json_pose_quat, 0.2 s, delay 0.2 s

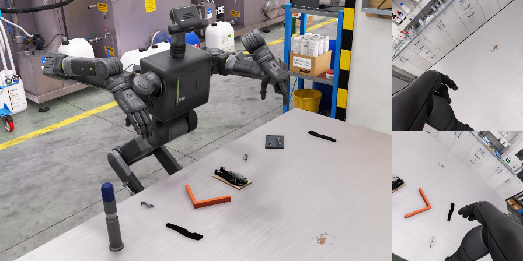R 324 -446 281, 0 0 -100, 100 0 0, 96, tips 15 -12 123, 21 106 124, 4 106 125, -13 107 122, -28 104 102. L 564 -11 305, 1 1 -100, -100 -3 -1, 56, tips 15 4 125, 15 -91 126, 6 -44 74, -10 -40 66, -21 -39 60. Base. Camera 1520 -1324 973, -65 62 -44, 71 70 -5
{"right": {"position": [0.324, -0.446, 0.281], "rotation": [0.003, -0.707, -0.707, -0.001], "gripper": 0.096, "thumb": [0.015, -0.012, 0.123], "index": [0.021, 0.106, 0.124], "middle": [0.004, 0.106, 0.125], "ring": [-0.013, 0.107, 0.122], "little": [-0.028, 0.104, 0.102]}, "left": {"position": [0.564, -0.011, 0.305], "rotation": [0.006, -0.717, 0.697, -0.002], "gripper": 0.056, "thumb": [0.015, 0.004, 0.125], "index": [0.015, -0.091, 0.126], "middle": [0.006, -0.044, 0.074], "ring": [-0.010, -0.040, 0.066], "little": [-0.021, -0.039, 0.060]}, "base": [0.000, 0.000, 0.000]}

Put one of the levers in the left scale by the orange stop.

{"right": {"position": [0.324, -0.446, 0.282]}, "left": {"position": [0.526, -0.005, 0.237], "rotation": [0.022, -0.772, 0.635, -0.009], "gripper": 0.031, "thumb": [0.015, -0.015, 0.124], "index": [0.015, -0.073, 0.126]}}
